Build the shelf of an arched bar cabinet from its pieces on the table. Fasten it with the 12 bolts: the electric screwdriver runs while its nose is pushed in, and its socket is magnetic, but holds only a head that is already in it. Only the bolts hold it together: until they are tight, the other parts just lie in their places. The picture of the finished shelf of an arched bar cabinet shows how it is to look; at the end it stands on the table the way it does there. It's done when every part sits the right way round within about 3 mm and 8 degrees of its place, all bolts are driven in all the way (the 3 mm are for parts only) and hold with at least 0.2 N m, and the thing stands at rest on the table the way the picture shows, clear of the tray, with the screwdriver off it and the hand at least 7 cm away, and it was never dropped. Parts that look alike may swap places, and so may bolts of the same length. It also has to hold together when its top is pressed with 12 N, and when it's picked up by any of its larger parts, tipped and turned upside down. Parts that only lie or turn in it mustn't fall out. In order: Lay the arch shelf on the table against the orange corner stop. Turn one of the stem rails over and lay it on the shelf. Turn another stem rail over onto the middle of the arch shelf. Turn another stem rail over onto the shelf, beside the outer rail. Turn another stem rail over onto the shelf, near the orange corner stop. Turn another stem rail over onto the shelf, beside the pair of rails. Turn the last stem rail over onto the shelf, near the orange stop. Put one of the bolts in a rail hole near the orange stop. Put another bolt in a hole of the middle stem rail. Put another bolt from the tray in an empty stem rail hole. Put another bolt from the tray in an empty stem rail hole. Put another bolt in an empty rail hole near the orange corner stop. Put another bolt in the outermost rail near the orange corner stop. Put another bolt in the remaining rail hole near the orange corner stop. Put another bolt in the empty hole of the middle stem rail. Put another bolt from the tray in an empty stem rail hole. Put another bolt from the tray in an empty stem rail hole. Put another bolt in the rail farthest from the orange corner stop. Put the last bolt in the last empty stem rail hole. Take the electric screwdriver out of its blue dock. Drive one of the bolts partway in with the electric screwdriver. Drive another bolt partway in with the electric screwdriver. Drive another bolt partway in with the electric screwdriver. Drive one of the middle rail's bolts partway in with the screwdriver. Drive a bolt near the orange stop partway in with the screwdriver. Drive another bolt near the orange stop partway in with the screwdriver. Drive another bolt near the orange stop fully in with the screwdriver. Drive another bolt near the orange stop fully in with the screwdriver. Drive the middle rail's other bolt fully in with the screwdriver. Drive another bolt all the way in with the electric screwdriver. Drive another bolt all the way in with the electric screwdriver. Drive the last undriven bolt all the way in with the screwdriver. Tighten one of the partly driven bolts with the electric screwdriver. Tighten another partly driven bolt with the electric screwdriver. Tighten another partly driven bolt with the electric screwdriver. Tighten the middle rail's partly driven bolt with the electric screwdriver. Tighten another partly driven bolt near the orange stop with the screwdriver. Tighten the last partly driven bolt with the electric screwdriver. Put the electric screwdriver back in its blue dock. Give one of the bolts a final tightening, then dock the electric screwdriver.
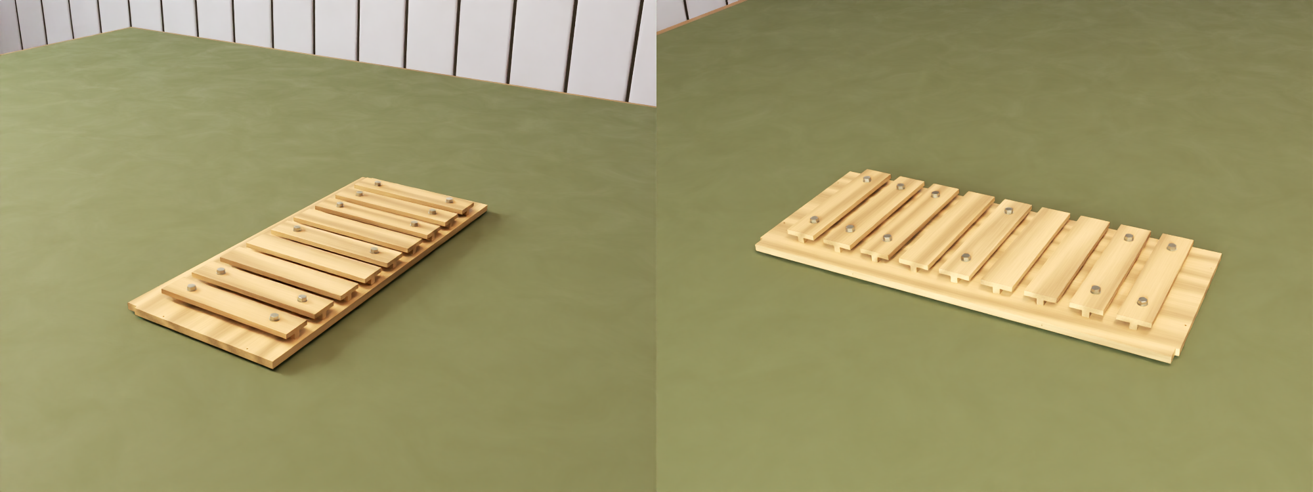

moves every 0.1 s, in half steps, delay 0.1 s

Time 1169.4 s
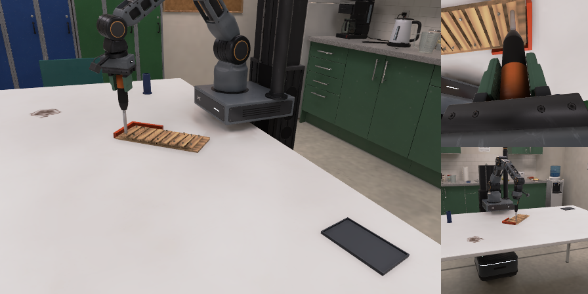C524 R420572524504599515403500524033e476483565

hold
hold
hold
hold
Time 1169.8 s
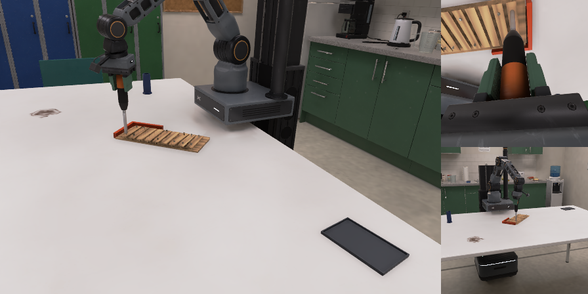C524 R420572524504599515403500524033e476483565

hold
hold
hold
hold
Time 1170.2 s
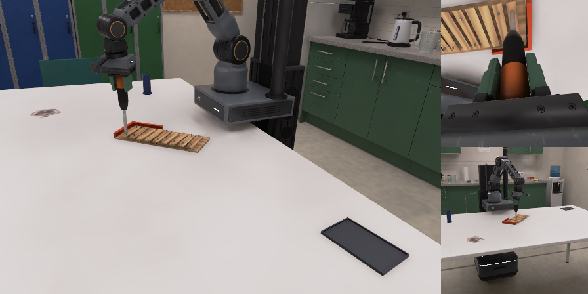C524 R420572524504599515403500524033e476483565

hold
hold
hold
hold
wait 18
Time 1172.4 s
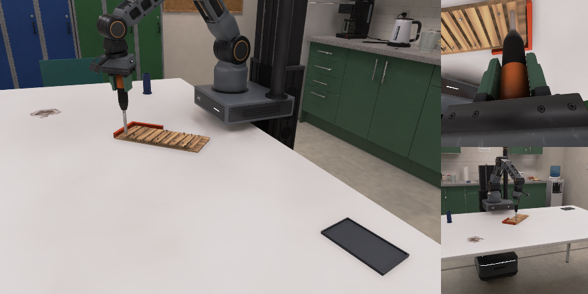C524 R420572524504599515403500524033e476483565

hold
hold
hold
hold
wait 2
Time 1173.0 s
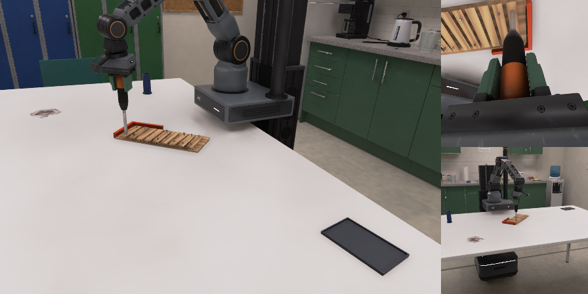C524 R420572524504599515403500524033e476483565

hold
hold
hold
hold
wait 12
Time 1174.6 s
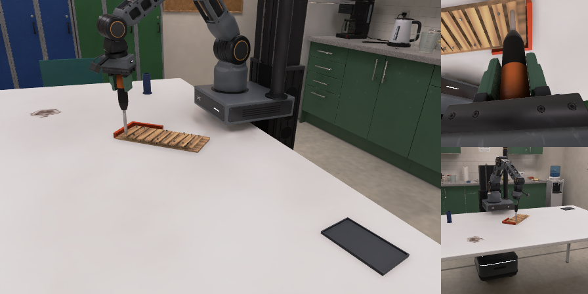C524 R420572524504599515403500524033e476483565

hold
hold
hold
hold
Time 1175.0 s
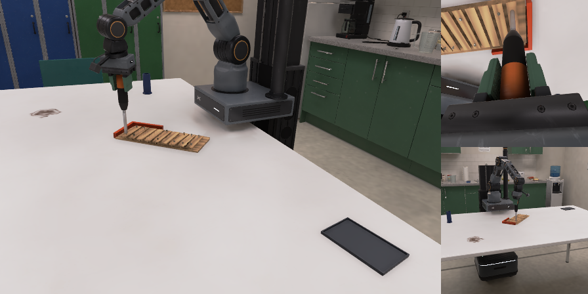C524 R420572524504599515403500524033e476483565

hold
hold
hold
hold
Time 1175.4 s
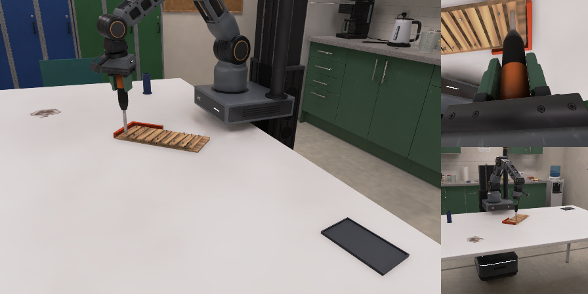C524 R420572524504599515403500524033e476483565

hold
hold
hold
R500500500
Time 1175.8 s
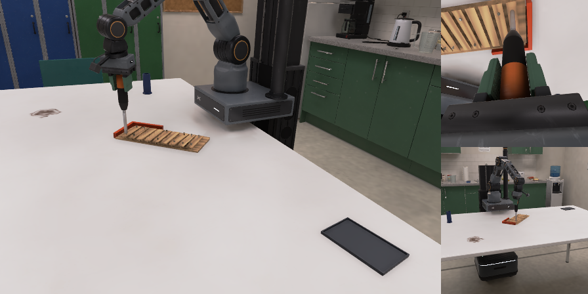C524 R420572524504599515403500524033e476483565

R500502500
hold
R499504502
R499506502
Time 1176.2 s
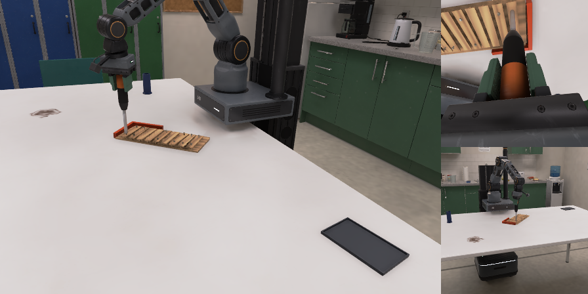C524 R420572524504599515403500524033e476483565

R499508502
R498510501
hold
R499508502
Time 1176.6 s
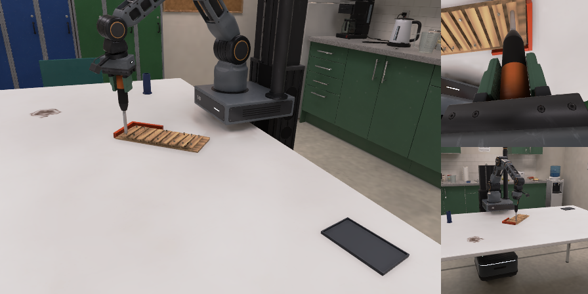C524 R420573524504599514403500524033e475483564

hold
hold
hold
hold
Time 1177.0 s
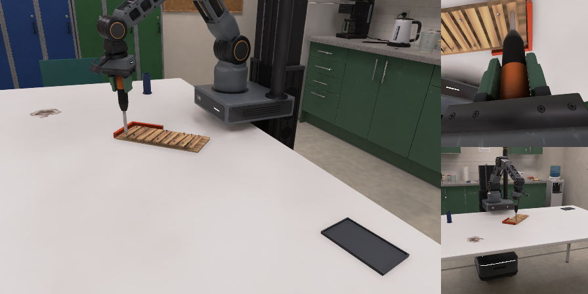C524 R420573524504599514403500524033e475483564

hold
hold
hold
hold
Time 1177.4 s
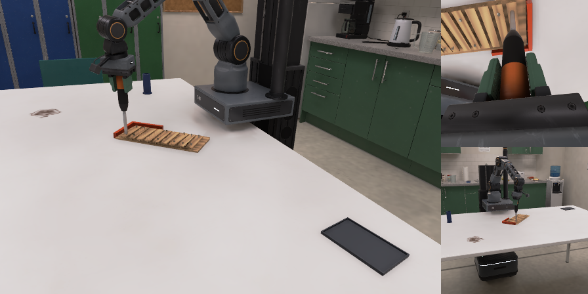C524 R420573524504599514403500524033e475483564

hold
hold
hold
hold
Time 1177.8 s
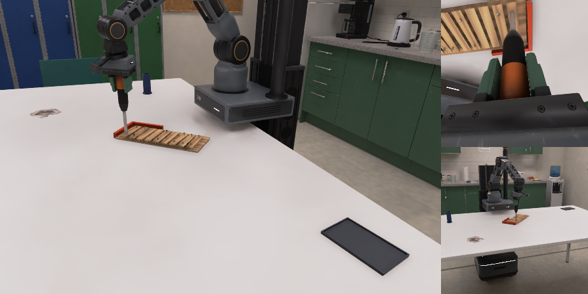C524 R420573524504599514403500524033e475483564

hold
hold
hold
hold
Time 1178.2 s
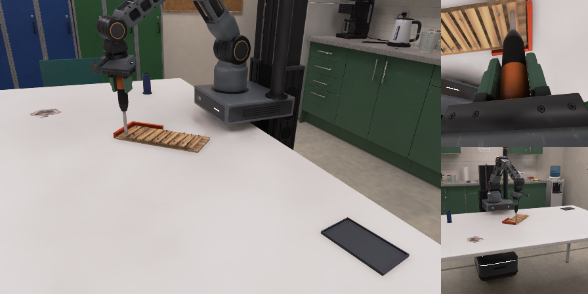C524 R420573524504599514403500524033e475483564

hold
hold
hold
hold
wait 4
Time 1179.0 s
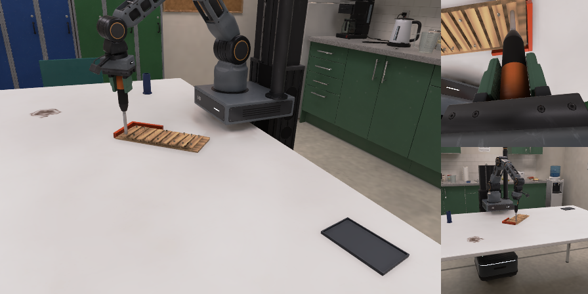C524 R420573524504599514403500524033e475483564

hold
hold
hold
hold
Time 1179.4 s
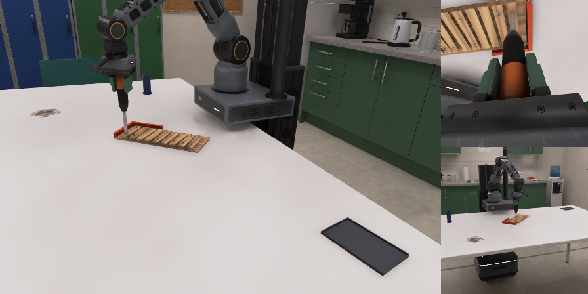C524 R420573524504599514403500524033e475483564

hold
hold
hold
hold
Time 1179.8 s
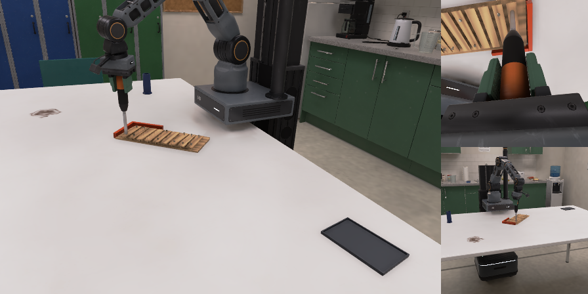C524 R420573524504599514403500524033e475483564

hold
hold
hold
hold
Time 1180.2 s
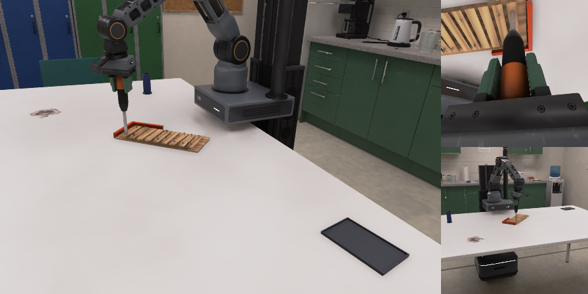C524 R420573524504599514403500524033e475483564

hold
hold
hold
hold
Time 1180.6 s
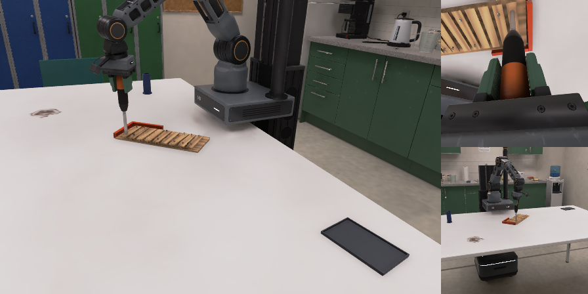C524 R420573524504599514403500524033e475483564

hold
hold
hold
hold
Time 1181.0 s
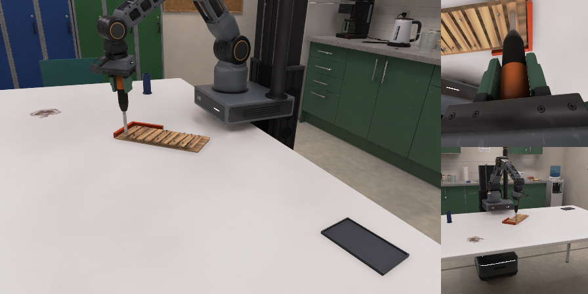C524 R420573524504599514403500524033e475483564

hold
hold
hold
hold
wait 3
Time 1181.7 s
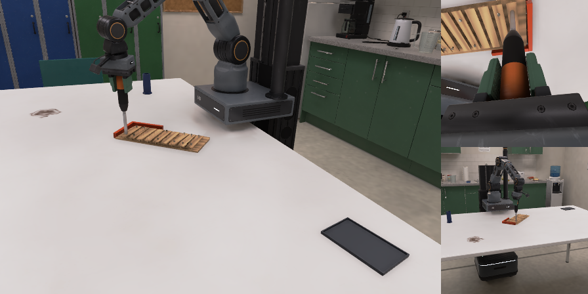C524 R420573524504599514403500524033e475483564

hold
hold
hold
hold
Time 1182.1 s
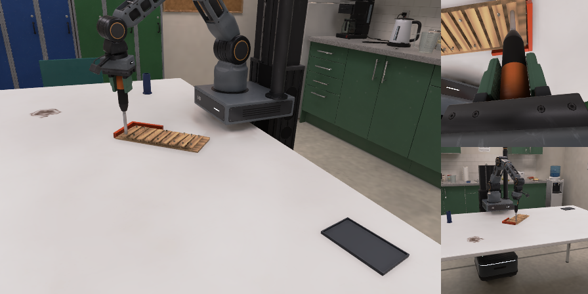C524 R420573524504599514403500524033e475483564

hold
hold
hold
hold
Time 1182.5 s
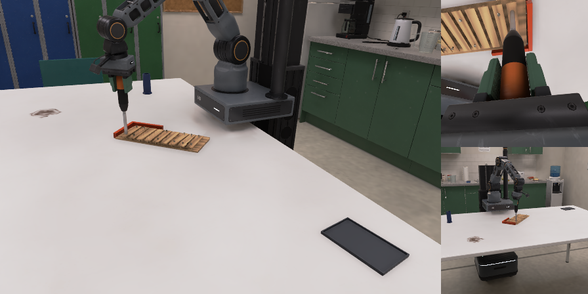C524 R420573524504599514403500524033e475483564

hold
hold
hold
hold
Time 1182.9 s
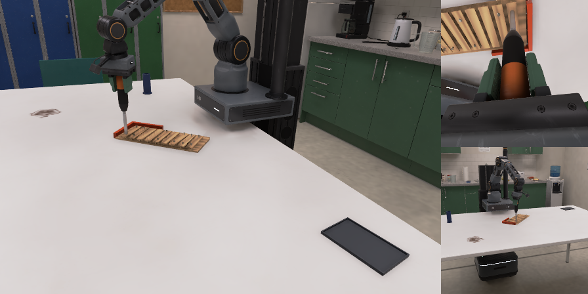C524 R420573524504599514403500524033e475483564

hold
hold
hold
hold
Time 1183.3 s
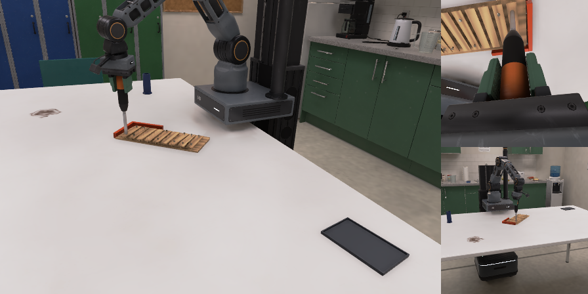C524 R420573524504599514403500524033e475483564

hold
hold
hold
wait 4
R500502500
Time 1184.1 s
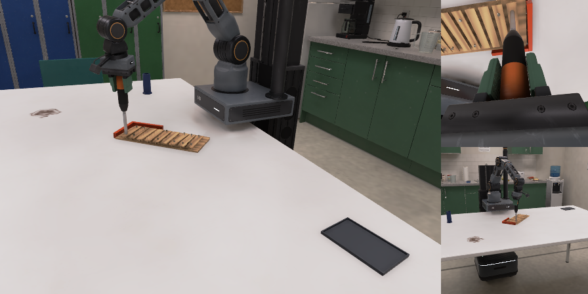C524 R420573524504599514403500524033e475483564

R502500499
R506500500504500505500
R512502498503500510500
R516502497504500513500
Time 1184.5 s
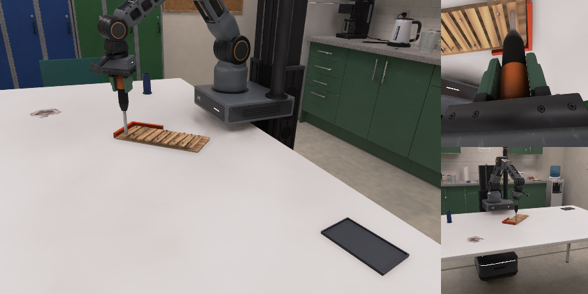C524 R421573524502599515403498524033e477482565

R520502496505500517500
R522502495505500517500
R524504495505500517500
R524504495505500517500
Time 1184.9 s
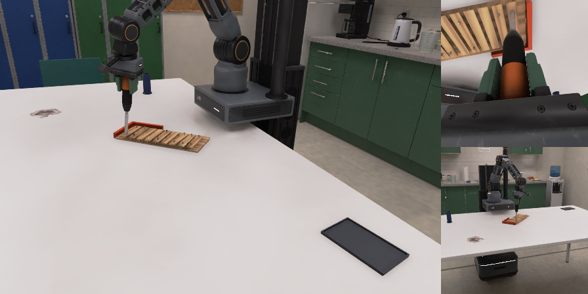C524 R426573523490598518404486524033e482480565

R524504495505500517500
R524506495505502517500
R524506495505502517500
R522506495507500517500
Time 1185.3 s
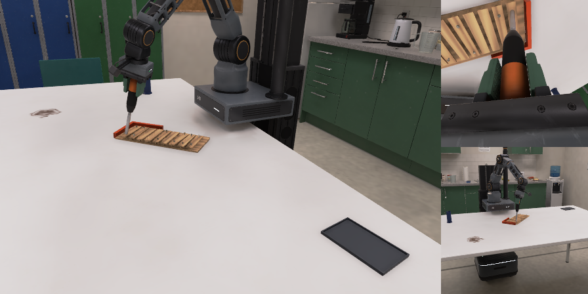C524 R431574521476595521407472524033e487478564

R520506496507500515500
R518506497506500513500
R516506497504500511500
R514504498503500510500
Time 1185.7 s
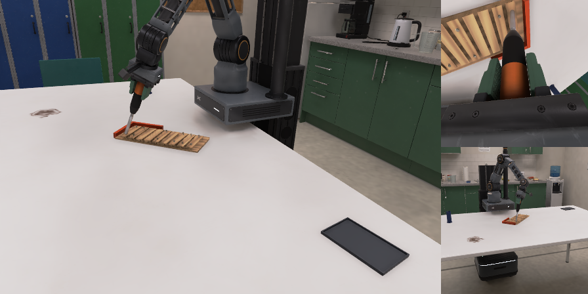C524 R435576520465591524411460522033e490477563

R512502498502502508500
R508498500
R504494501502500501500
R500488500502500501500
